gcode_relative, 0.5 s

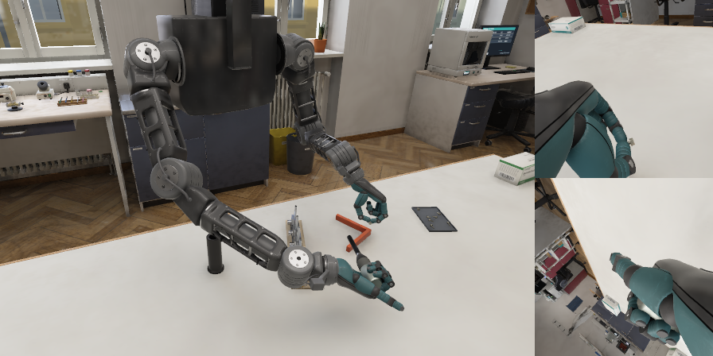R 687 56 180, 40 77 50, 36 37 -86, 0, tips 65 95 80, 21 34 68, 4 31 61, -11 33 67. L 461 236 91, 25 -24 -94, -69 -72 0, 0, tips 18 -40 106, 19 -54 108, 6 -44 68, -10 -42 61. Base. Camera 997 -493 685, -74 49 -46, 55 84 1

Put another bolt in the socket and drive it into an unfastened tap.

T2 G91 G1 X10.6 Y-86.8 Z12.7 A-4.6 B-7.1 C5.5 S0.0
